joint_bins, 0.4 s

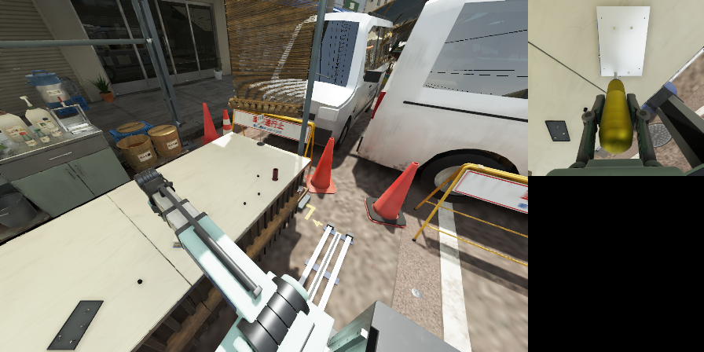R joints 5 99 64 72 -2 -98 46, 639 -56 229, 1 -3 -100, -77 -63 1, 35. Torso joints 630. Base. Head -54 39. Camera 6 101 871, 46 -63 -63, -81 -59 0

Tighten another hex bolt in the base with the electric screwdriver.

128 128 128 128 128 128 128 0 128 128 128 128 128 128
